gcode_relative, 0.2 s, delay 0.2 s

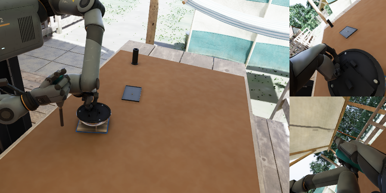R 517 -105 1083, -1 95 32, 98 -4 17, 0, tips 69 94 78, 24 36 85, 6 25 70, -12 22 62. L 470 63 824, 2 8 -100, 32 -95 -7, 0, tips 17 -38 107, 25 -54 109, 6 -44 66, -13 -42 59. Base. Camera 1046 -617 1478, -35 76 -55, 87 48 10

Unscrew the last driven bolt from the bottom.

T2 G91 G1 X0.1 Y-0.5 Z1.0 A0.0 B0.0 C8.0 S0.4
